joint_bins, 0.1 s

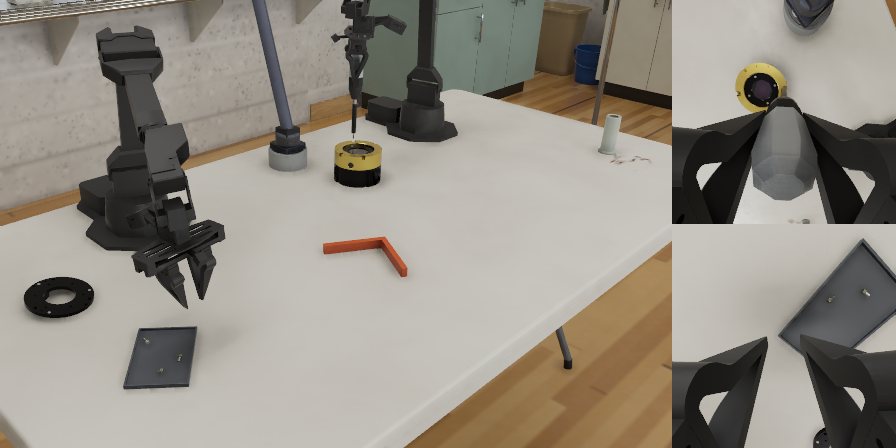R joints -22 16 98 6 64 153, 461 -609 76, 8 6 -99, 6 -100 -6, 30. L joints 78 5 79 0 96 -56, 142 95 249, 0 -1 -100, -72 69 -1, 33. Camera 1310 -1138 703, -63 63 -45, 70 71 2

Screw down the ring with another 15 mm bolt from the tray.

121 129 128 123 129 134 114 128 128 128 128 128 128 111
